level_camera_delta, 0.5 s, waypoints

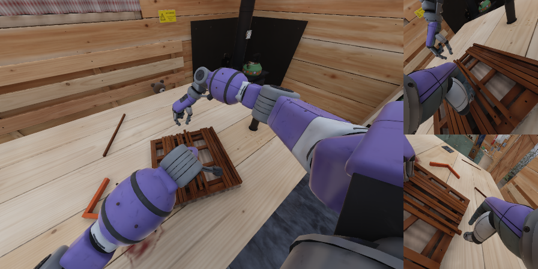R -89 414 490, -4 100 -1, -95 -4 -30, 11, tips 15 28 124, 15 65 125, 6 43 74, -10 40 66. L -33 446 261, 0 100 0, 5 0 -100, 0, tips 21 -44 80, 17 -48 125, 6 -44 74, -10 -40 66. Base. Head -37 45. Camera 500, 0 71 70, 100 0 0

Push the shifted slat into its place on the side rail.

R500500500500500500499t500500500i500500500m500500500r500500500 L501502501500500500500t500500500i500500500m500500499r500500500
